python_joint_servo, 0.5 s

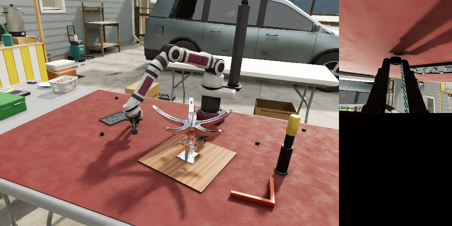R joints 30 67 75 -69 91 121, 247 -327 22, -70 -34 -63, 44 -90 0, 18. Camera 1217 218 557, -86 -32 -40, -36 93 3
arm.servo_j([0.532, 1.172, 1.314, -1.201, 1.585, 2.116])
arm.gripper.move(0.018)

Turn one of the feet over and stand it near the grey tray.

arm.servo_j([0.520, 1.221, 1.269, -1.232, 1.628, 2.113])
arm.gripper.move(0.013)
